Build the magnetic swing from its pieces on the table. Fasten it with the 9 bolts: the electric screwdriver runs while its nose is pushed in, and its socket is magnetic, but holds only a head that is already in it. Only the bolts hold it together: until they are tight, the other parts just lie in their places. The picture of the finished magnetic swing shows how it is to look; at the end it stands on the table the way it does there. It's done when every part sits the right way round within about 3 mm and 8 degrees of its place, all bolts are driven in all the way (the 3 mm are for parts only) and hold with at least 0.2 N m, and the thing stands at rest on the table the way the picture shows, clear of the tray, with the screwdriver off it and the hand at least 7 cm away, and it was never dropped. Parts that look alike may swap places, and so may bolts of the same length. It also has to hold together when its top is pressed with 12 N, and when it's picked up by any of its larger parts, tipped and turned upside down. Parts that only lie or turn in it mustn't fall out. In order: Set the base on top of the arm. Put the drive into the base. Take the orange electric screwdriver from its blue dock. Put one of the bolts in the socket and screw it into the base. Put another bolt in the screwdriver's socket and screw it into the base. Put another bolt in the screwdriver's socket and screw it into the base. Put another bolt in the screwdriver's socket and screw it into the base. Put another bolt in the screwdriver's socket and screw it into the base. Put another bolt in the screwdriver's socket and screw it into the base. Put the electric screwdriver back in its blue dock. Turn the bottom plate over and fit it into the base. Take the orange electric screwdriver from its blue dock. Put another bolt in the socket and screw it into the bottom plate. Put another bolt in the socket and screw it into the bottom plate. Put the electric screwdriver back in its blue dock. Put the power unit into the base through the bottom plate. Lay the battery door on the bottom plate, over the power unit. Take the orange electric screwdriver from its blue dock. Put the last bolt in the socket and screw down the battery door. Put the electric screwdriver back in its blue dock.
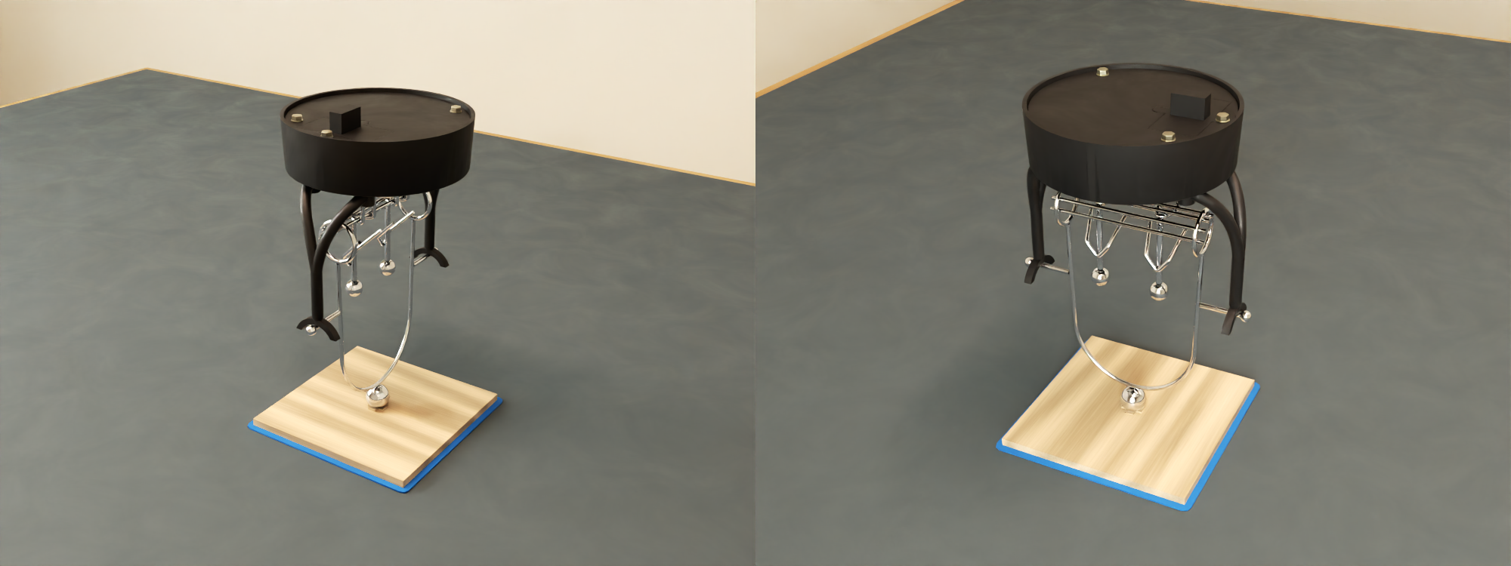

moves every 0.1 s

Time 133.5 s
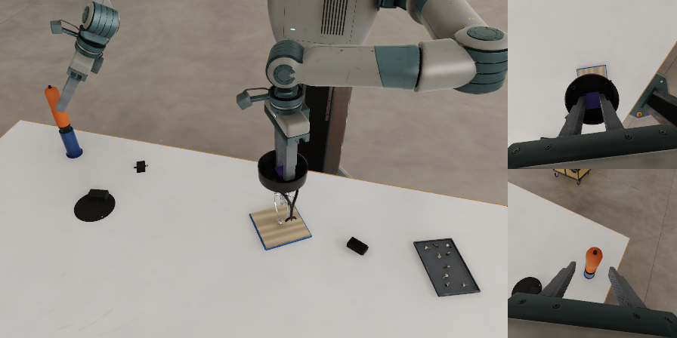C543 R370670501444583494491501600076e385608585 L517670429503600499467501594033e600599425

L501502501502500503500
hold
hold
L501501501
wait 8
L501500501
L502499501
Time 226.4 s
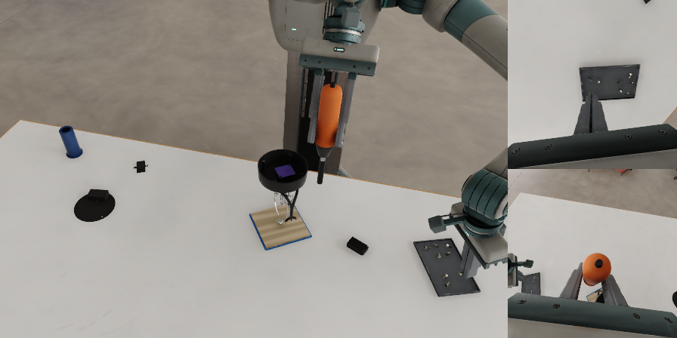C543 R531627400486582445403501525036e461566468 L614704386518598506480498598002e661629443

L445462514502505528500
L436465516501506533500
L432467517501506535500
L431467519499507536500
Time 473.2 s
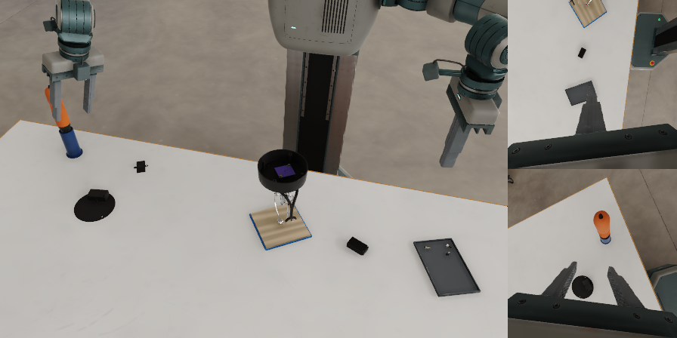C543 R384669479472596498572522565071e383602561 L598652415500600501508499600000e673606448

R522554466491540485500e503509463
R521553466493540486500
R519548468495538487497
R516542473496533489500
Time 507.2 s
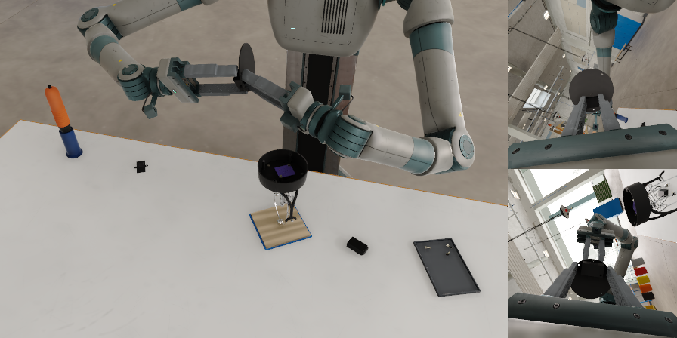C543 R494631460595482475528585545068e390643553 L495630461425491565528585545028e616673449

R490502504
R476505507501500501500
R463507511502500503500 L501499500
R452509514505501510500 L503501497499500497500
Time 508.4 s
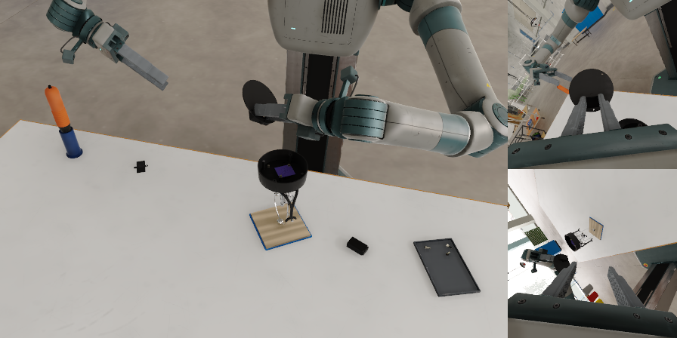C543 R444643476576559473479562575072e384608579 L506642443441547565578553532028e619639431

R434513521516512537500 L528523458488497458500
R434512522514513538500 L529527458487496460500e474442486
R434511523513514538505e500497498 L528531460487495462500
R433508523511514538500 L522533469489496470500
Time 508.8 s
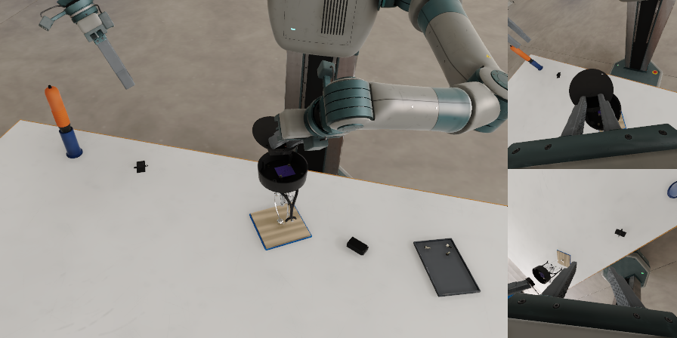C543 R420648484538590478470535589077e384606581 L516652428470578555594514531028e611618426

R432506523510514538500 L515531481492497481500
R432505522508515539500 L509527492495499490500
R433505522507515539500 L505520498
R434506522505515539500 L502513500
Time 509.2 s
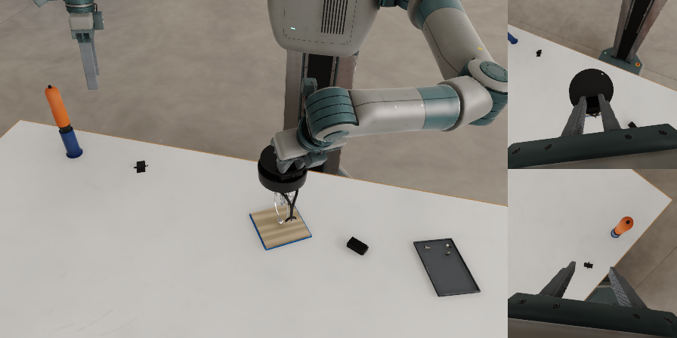C543 R395650492490598485477512597077e384604582 L519661422484586548594499533028e607616426

R436509522503514539503 L501508500
R446520519502511534500 L500504500
R460533514501508526497
R476540509501504516500
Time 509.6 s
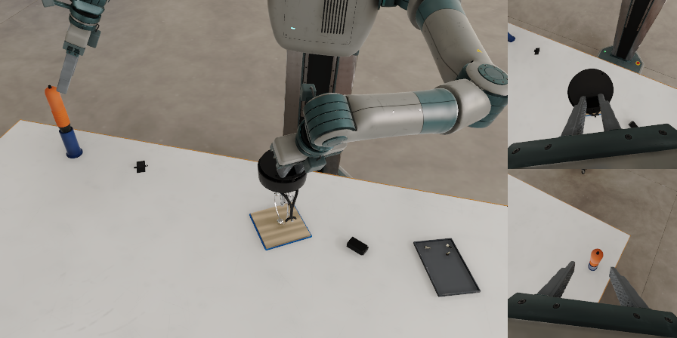C543 R374656499450586493490502599076e385604584 L519664422484586548594499533028e607617426

R490538504500502509500 L501500500
R498529502
R502520501
R502513501
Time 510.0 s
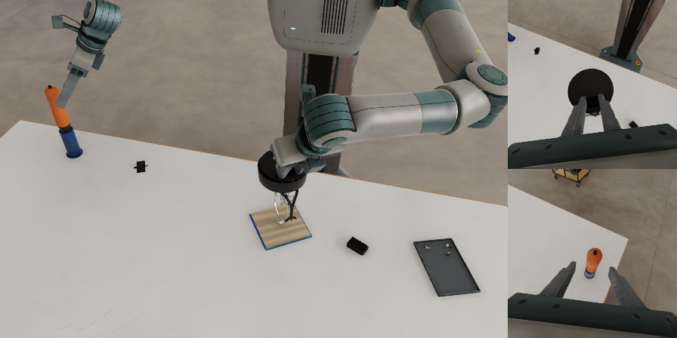C543 R371668500443582495492501600076e385606584 L519664422484586548594499533028e607617426

R502508500 L501499501
R501504500
hold
hold
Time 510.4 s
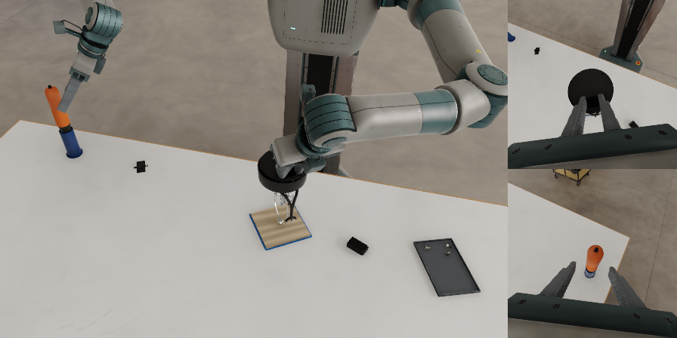C543 R371670500443582494492501600076e385606584 L519664422484586548594499533028e606617426

hold
R501499501
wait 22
L501501501
L500502500
L500502501
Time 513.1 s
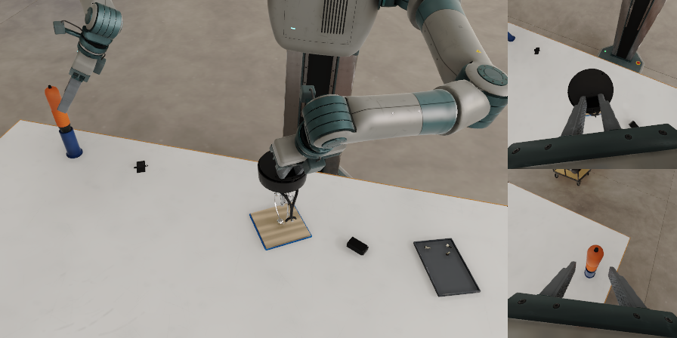C543 R371670500443582494492501600076e385606584 L519664422484586548594499533028e606618426

L501502501
L502502501
hold
hold
L502501501
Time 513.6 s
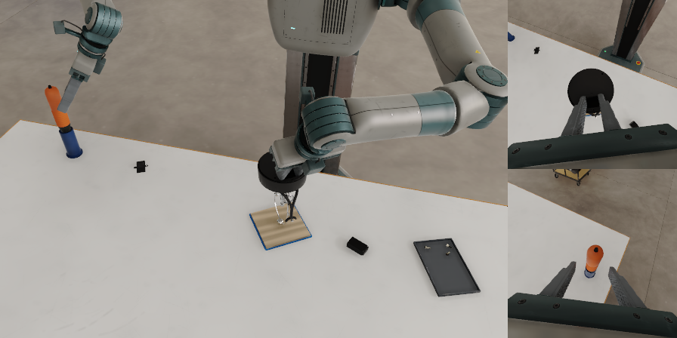C543 R371670500443582494492501600076e385606584 L519665422484586548594499533028e606618426

L501501502
hold
L500501502
L499501501
L500501499
hold
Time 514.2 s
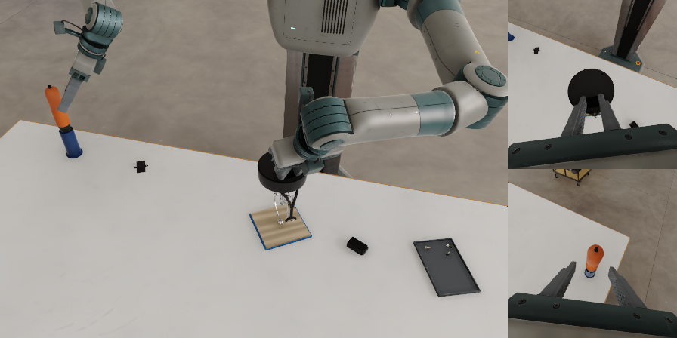C543 R371670500443582494492501600076e385606584 L519665422484586548595499533028e605618426

L503500499
hold
L503498502
L502499502
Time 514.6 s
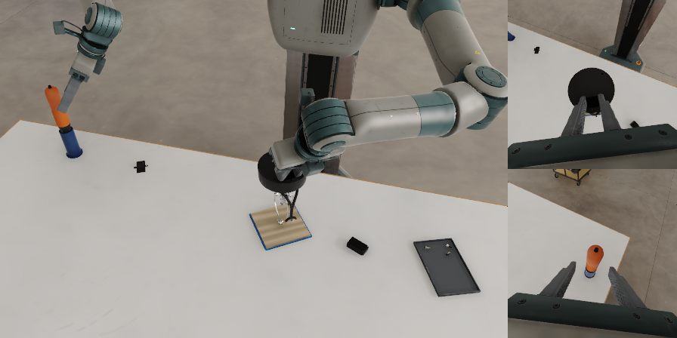C543 R371670500443582494492501600076e385606584 L519666422484586548594500533028e606618426

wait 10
L502499501
L502499500
L503499499
L503500499
hold
L502501499
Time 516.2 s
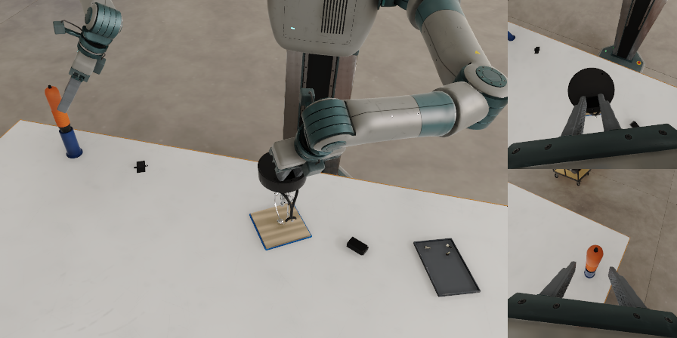C543 R371670500443582494492501600076e385606584 L519666422484586548594500533028e606618426

L502502499
hold
L503502500
hold
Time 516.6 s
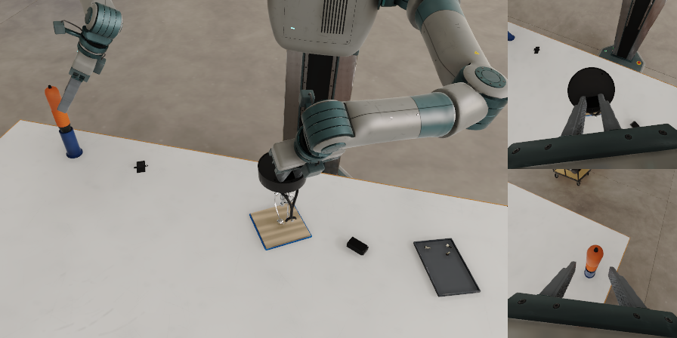C543 R371670500443582494492501600076e385606584 L519666422484586548594500533028e606619426

L503502501
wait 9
L503500501
L503499501500500500490
L503499501500500500490
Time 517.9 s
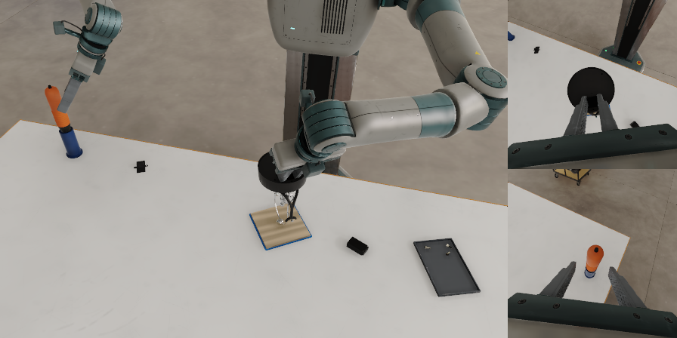C543 R371671500443582494492501600076e385606584 L519666422484586548594500533018e606619426

L502499501500500500490
L501499501500500500489
L500499501
hold
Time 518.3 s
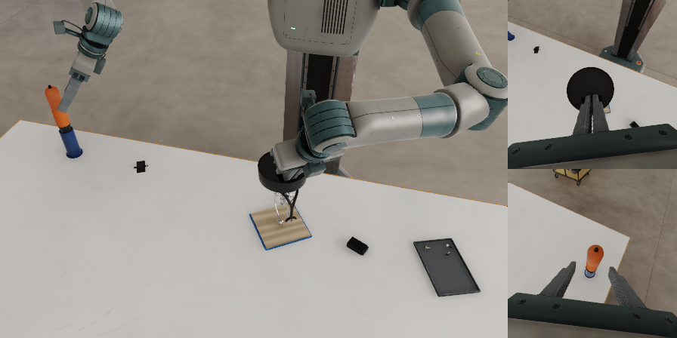C543 R371670500443582494492501600076e385606584 L519666422484586548594499533004e607619426

L501498501
L502493501
L503486499
L505479491
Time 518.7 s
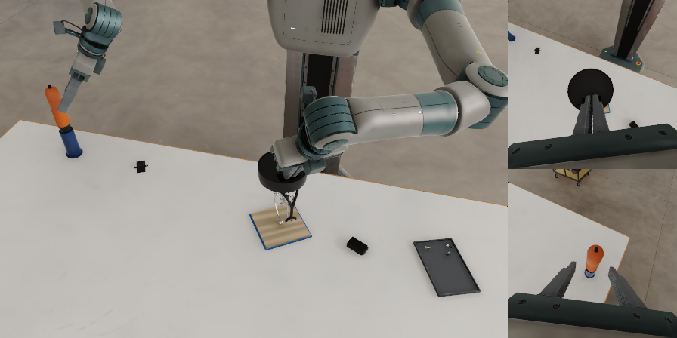C543 R371670500443582494492501600076e385606584 L519664421484586548594499533004e607618426

L507475482
L508476477
L509479478
L507484483
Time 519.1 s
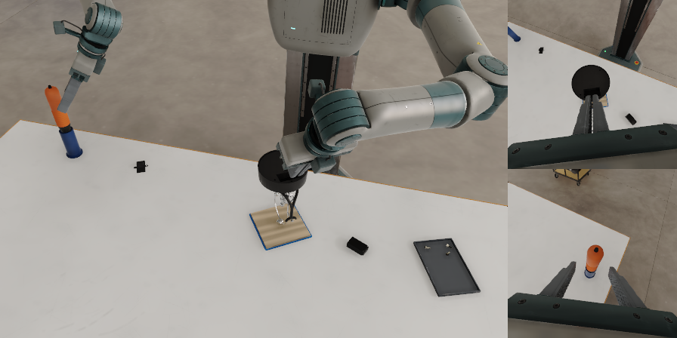C543 R371670500443582494492501600076e385606584 L522656414484586548594500533004e605612425

L505489489
L504493494
L503495496
L502496498
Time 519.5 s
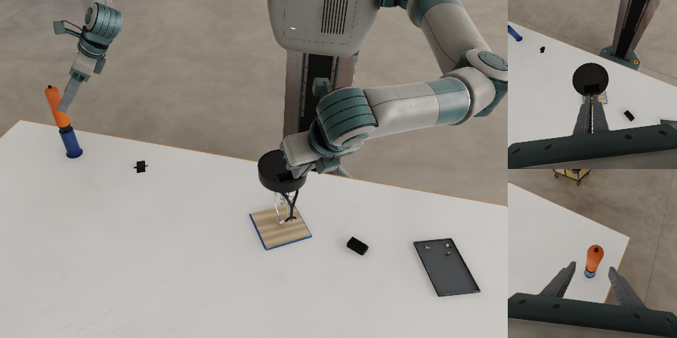C543 R371670500443582494492501600076e385606584 L523653411484586548594499533004e604610425

L502497499
hold
hold
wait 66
L505500500500499499500
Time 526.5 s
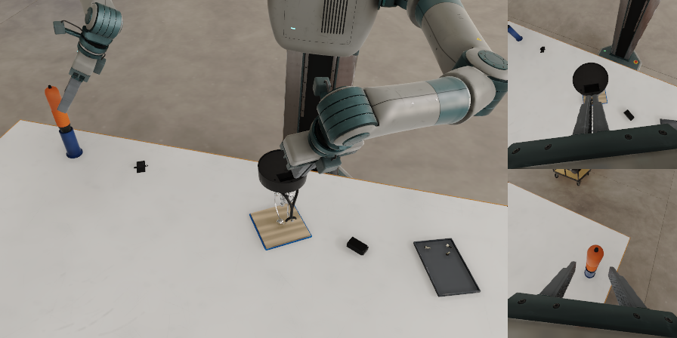C543 R371670500443582494492501600076e385606584 L523653411484586548594499533004e604610425

L512502499499497498500
L523507498498493495500
L538512497497488492500
L550518496496483490500
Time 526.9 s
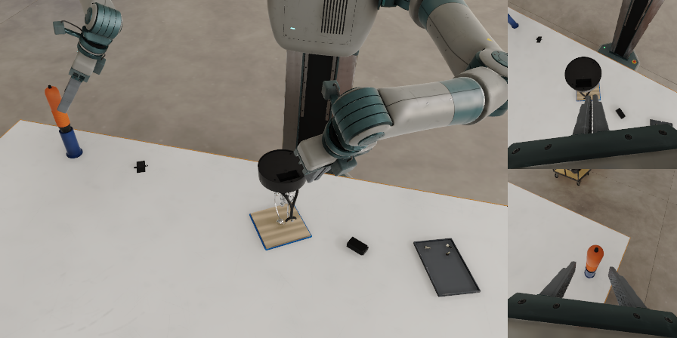C543 R371670500443582494492501600076e385606584 L532656409485589544590494543004e610610425

L558523494495480488500
L561527494495479488504
L561530494495478488500
L561532494495478489500
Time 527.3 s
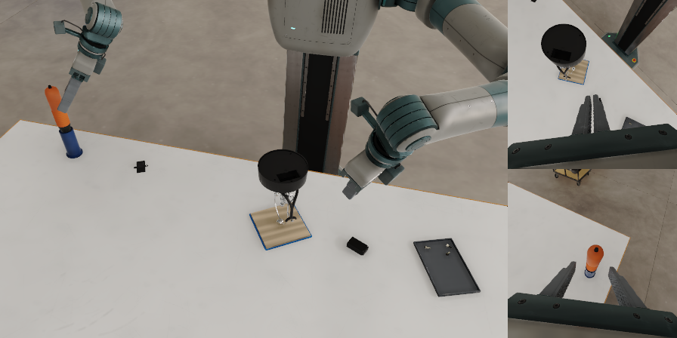C543 R371670500443582494492501600076e385606584 L553666407488593534574485565005e630613428

L561532493494478489500
L561531493494478490503
L561531493494478490500
L561531493493478491500
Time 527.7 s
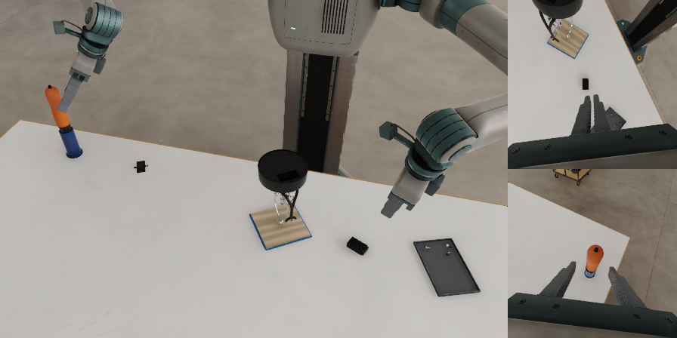C543 R371670500443582494492501600076e385606584 L574678404492597524552483584007e648616434

L561532492493477492500e542504522
L560533492493477492500
L559534493493477493500
L558533494492477494500
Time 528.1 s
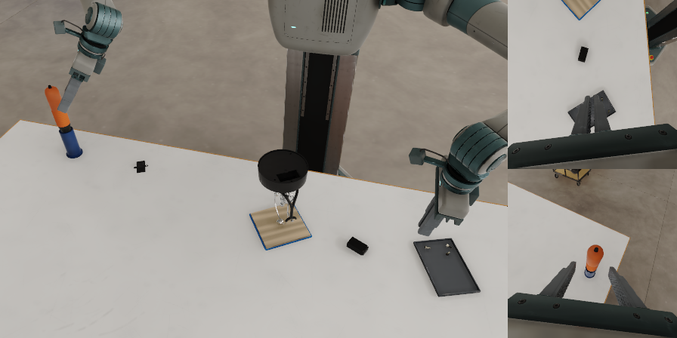C543 R371670500443582494492501600076e385605584 L595690401496599514524487596007e663617443

L558532494492477494500
L555528495492478495503
L548524496493481496500
L538518497494486497500
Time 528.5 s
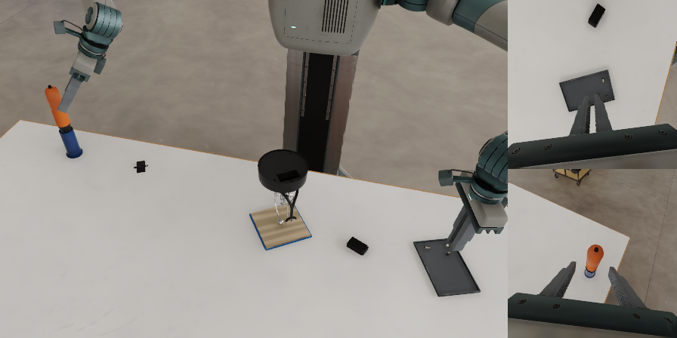C543 R371670500443582494492501600076e385605584 L613700399499600504498496600010e675620452

L527512497496490498500
L518508499498493499500
L511504499
L507502500499498500500
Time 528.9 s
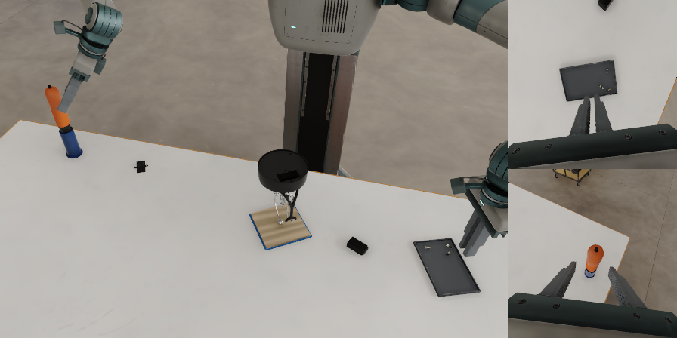C543 R371670500443582494492501600076e385606584 L619703399500600501490499599010e679621456

L504500500
hold
L502500501
hold
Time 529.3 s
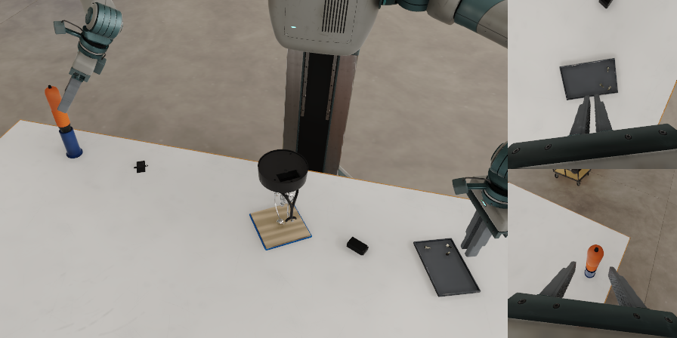C543 R371670500443582494492501600076e385606584 L620703399500600501490499599010e680621456

hold
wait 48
R500500501500500500495
R496505501
R491512501500500500493
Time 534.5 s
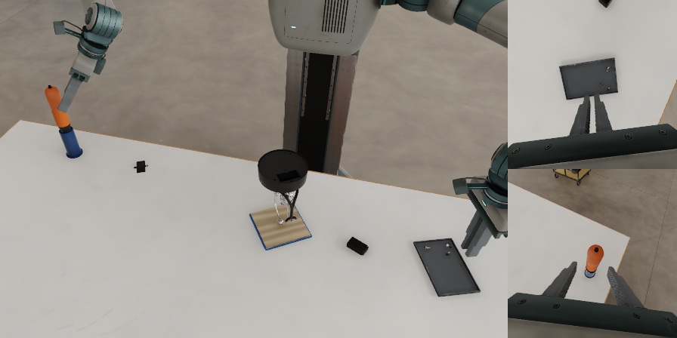C543 R371671500443582494492501600071e385606584 L620703399500600501490499599010e680621457

R484521501
R480526500500499500500
R479527499
R482524499
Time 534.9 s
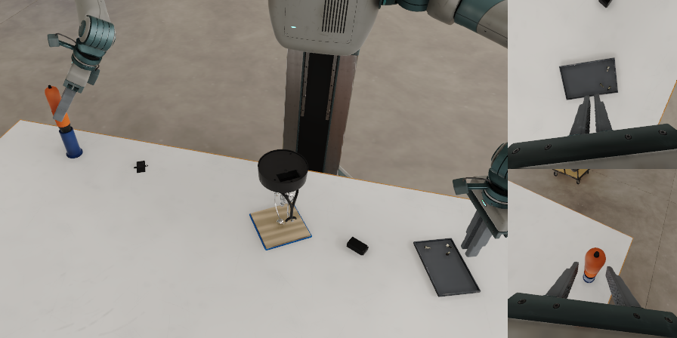C543 R364680500443582495491500600064e385606584 L620703399500600501490499599010e680621457

R487518499500500500500
R491513500500500500503
R494509500
R496506500500500500495
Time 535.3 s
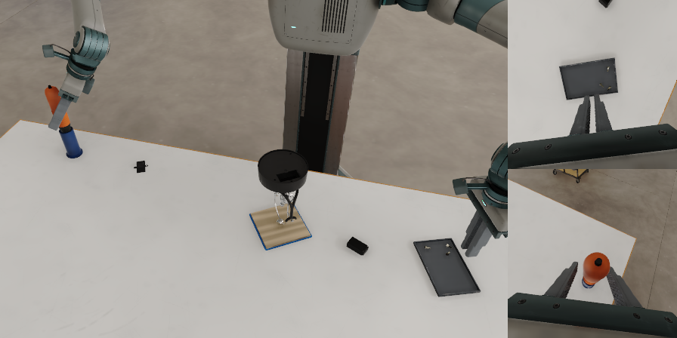C543 R360685500444582495491500600067e384608583 L620703399500600501490499599010e680621457

R498503500
R499501501
hold
hold
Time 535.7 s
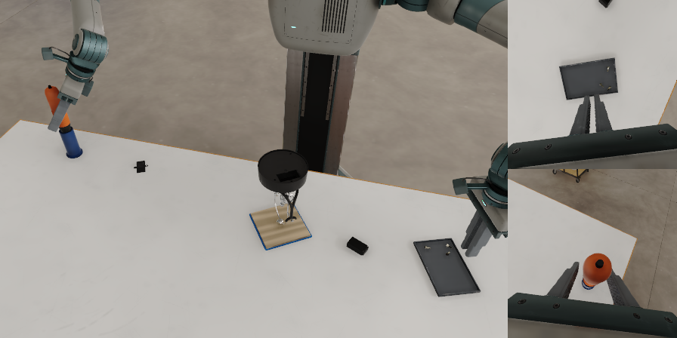C543 R359687500444582495491500600062e384608583 L620703399500600501490499599010e680621457

hold
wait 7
R501499501500500500460
R501499501500500500460
R501499501500500500460
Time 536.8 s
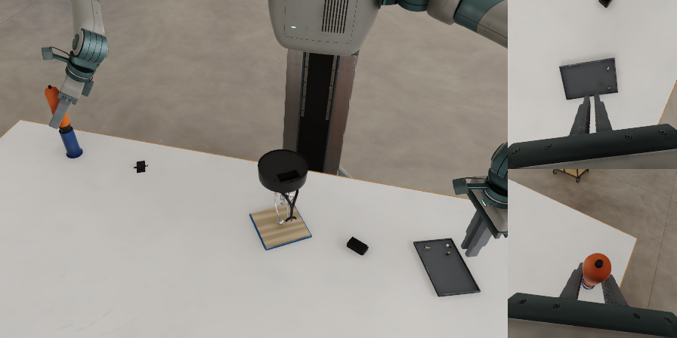C543 R360687499444582495491500600036e384608583 L620703399500600501490499599010e680621457

R500499501500500500490
R500499501500500500490
R500499501500500500490
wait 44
R501496501 L498498502500500499500
R501489501 L492497506499502498500
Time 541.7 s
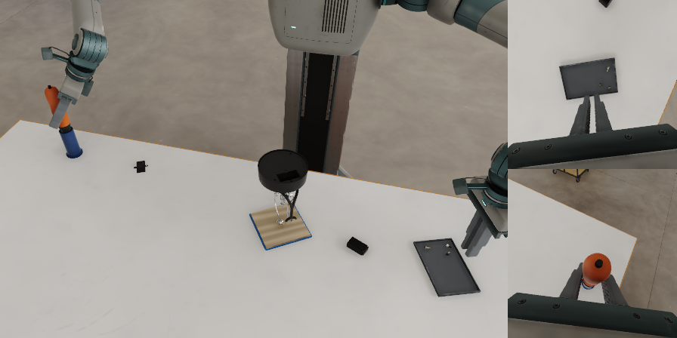C543 R359687499444583495491500600036e384608583 L620703399500600501489499599010e680621456

R501476501 L483496513499505497503
R501460501 L473495522499509496500
R503446500 L469499526500511496496
R505437499 L471508524500511496500
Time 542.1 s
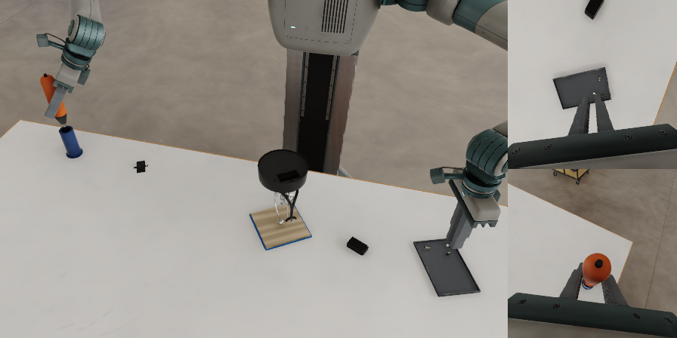C543 R360675500444583495491500600036e385605585 L612702405505600500499501600007e677621454

R513438494500498500500 L479515518501508497500
R525445487500495499500 L488518510
R539456480501492498500 L496515505
R549469474502490498500 L500510502
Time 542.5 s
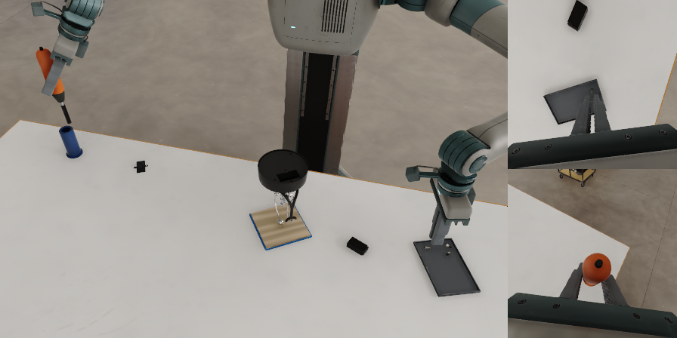C543 R367656496445583492486500599036e384605583 L606708409508600500506500600007e673625451

R555480471502489497500 L501505501
R557486469501489497500
R555487470501489497500e500523447 L500501501
R551489473501490498500e501511450
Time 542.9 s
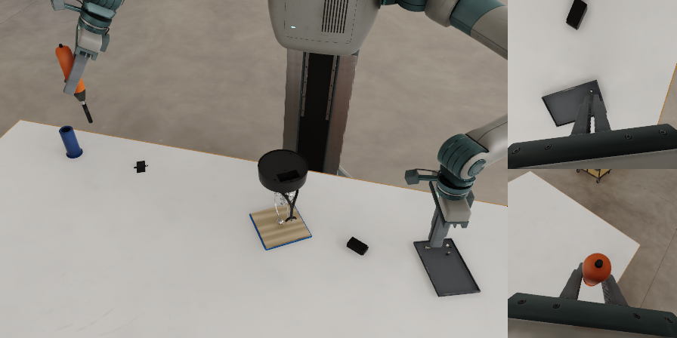C543 R386650485450585487473499596036e383614566 L606709409507600500506500600007e673625451

R546489475501491498500e501497455 L501500501
R546490474500491498500e502488456
R551487471500490498500e504482451
R556486469500489498500e507480446
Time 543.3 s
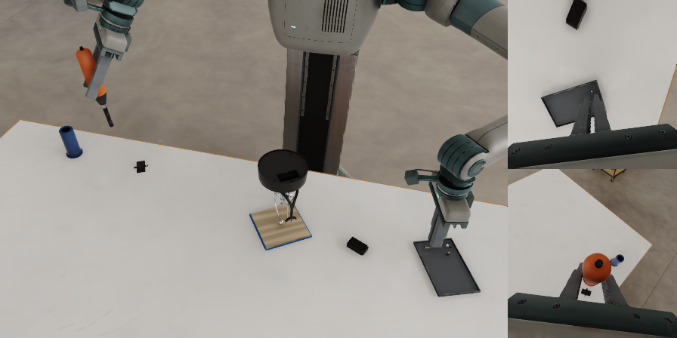C543 R402647475453587482462499593036e384611550 L606709409507600500505500600007e673625451

R559487469500488498500e510481444
R559488469500488498500e513479445
R559487468500488498500e516473446
R558487468500488498500e519464449 Le498498498
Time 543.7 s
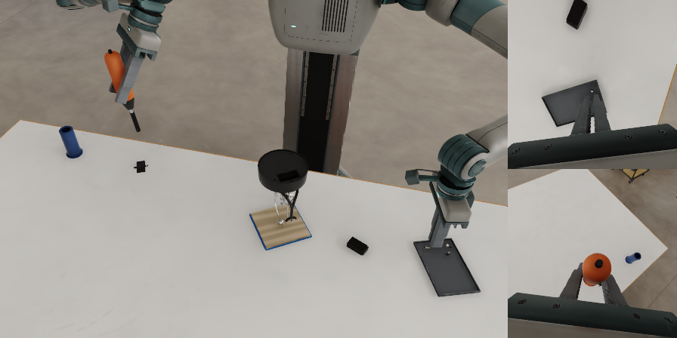C543 R423643463458587476449499586036e388603531 L606709409507600500505500600007e673624451

R558488469500488498500e522459452
R558488469500488498500e525455456
R558485468499488499500e529450458
R557485469499488499500e532454459
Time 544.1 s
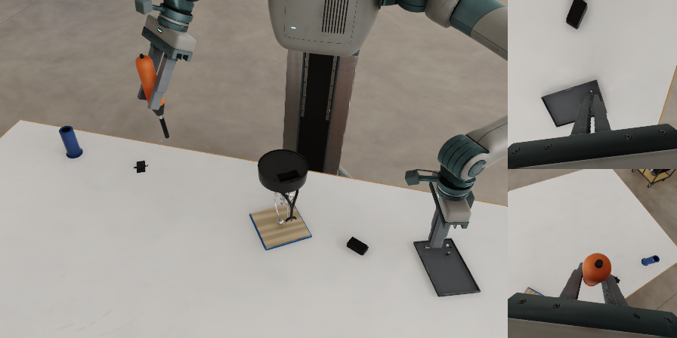C543 R443639451463588470437500578036e396588514 L606709409507600500506500600007e673626452

R556486470499488499500
R556486470499487499500
R556487468498487499500
R557487468498488500500e538489460
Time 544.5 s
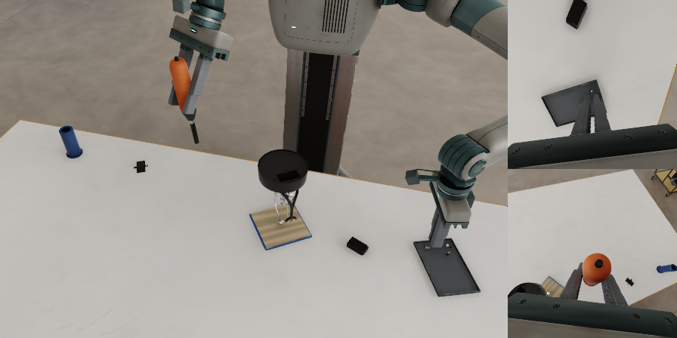C543 R463635439468588464426501567036e408579499 L606709409507600500506500600007e673625452

R557488469498488500500 Le498498498
R558487469498488500500
R557487469498488500500
R557488469497488500500
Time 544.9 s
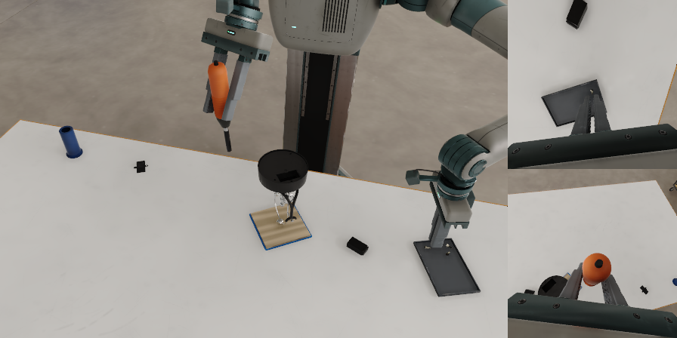C543 R483631427474587459417501556036e423574485 L606709409507600500505500600007e673625451

R556489470497488501500
R557490471497488501500
R559493470497488501500
R559495469496488501500
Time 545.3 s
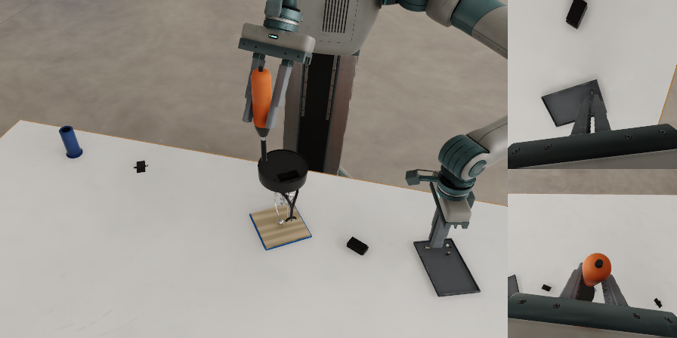C543 R504628415479586453410501544036e439573475 L606710409507600500505500600007e673625451

R559496469496488501500
R553496471496489501500
R544496476497490501500
R533496482497493501500
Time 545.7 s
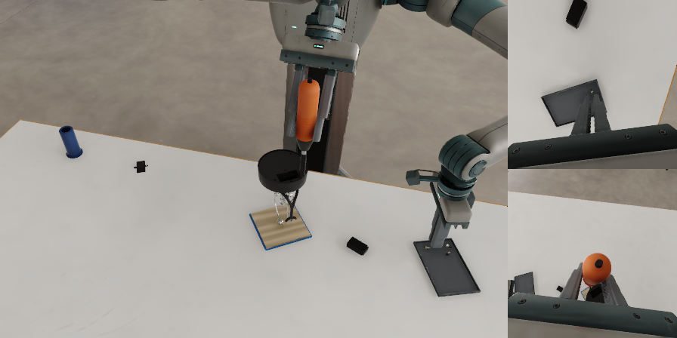C543 R524628404484584448405501531036e455573467 L606710409507600500505499600007e673625451

R522496488498495501500
R514496492498497500500
R509496496499498500500
R505497499
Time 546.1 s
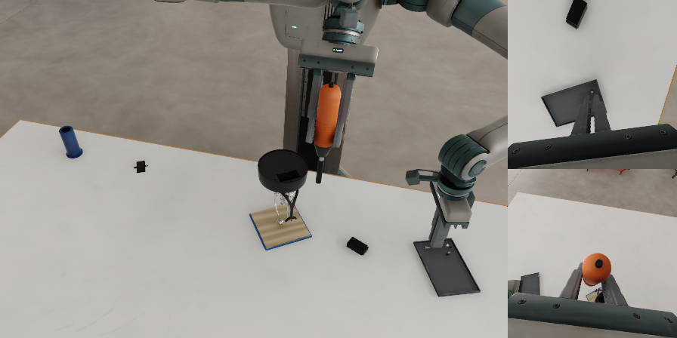C543 R530627400485582445404500526036e460573465 L606710409507600500506500600007e673625451

R502497500500499500500
hold
hold
hold
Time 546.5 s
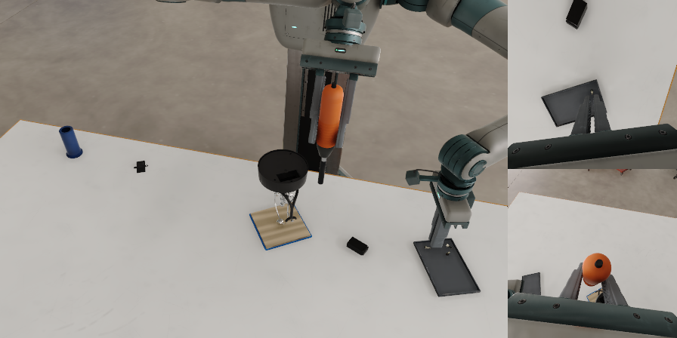C543 R531627400486583445403500526036e461573465 L606710409507600500505499600007e673625451

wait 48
L499499501
L499502501499501500500
L498507501
L498511502500501500500
L499511502
